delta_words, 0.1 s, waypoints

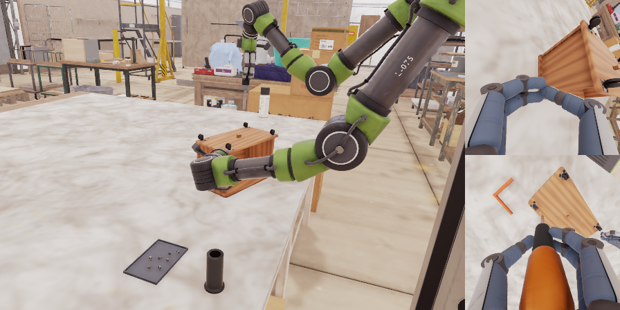R 60 169 1347, -3 100 -6, 18 -6 -98, 19, tips 0 -19 145, 12 18 146, -12 17 146. L -59 436 1000, -22 57 79, 61 -55 57, 0, tips 0 5 129, 12 -4 131, -12 -5 131. Base. Camera 565, 1 35 94, 100 -4 0

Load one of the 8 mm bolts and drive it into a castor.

R right 14 down 40 away 34 tipaway 2 ccw 1 tipright 1 close 15t500520492i500482492m500484493 L up 1 near 1 tipaway 0 open 1t500500500i500500500m500502498 B500500501
